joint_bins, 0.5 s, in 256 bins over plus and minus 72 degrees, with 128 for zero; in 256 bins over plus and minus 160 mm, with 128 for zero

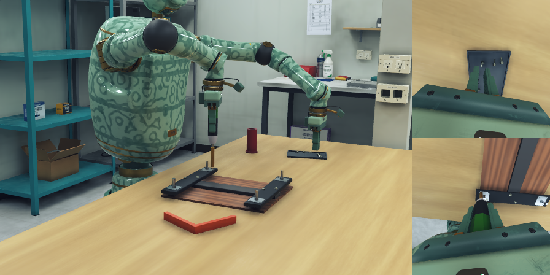R joints 117 36 -111 129 118 -86 95, 376 -126 166, 0 0 -100, 35 -94 0, 30. L joints 100 42 -120 68 122 -72 -134, 582 360 33, 1 0 -100, 6 -100 0, 13. Torso joints 272. Base. Camera 1163 -1779 502, -43 88 -20, 90 44 2

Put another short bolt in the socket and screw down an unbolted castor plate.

127 128 128 128 127 128 128 1 126 126 126 124 129 132 126 29 129 128 128 128
